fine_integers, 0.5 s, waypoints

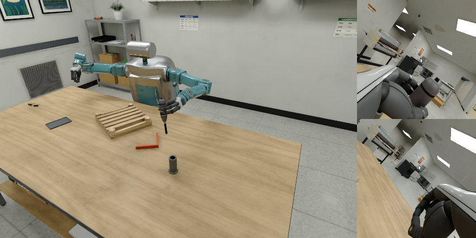R 574 -320 263, 40 14 -90, 85 31 43, 0, tips 17 41 107, 20 51 108, 7 45 63. L 772 412 271, 75 -65 -15, -66 -73 -16, 24, tips 13 -28 124, 24 -66 125, 5 -67 125. Base. Camera 1654 835 761, -81 -31 -49, -35 94 -2
57368,-31973,26290,16324,23231,5203,0,1731,4088,10652,1979,5061,10755,678,4487,6282,77228,41165,27106,19390,-9037,17756,2390,1344,-2758,12351,2374,-6581,12464,468,-6715,12479,0,0,0

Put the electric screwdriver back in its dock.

57436,-31951,26215,16325,23234,5202,0,1807,4564,10427,2030,4669,10536,677,4489,6339,79364,45737,26382,18204,-6636,18122,984,1932,-6295,10809,2083,-4755,11787,489,-4765,11561,3,62,-3
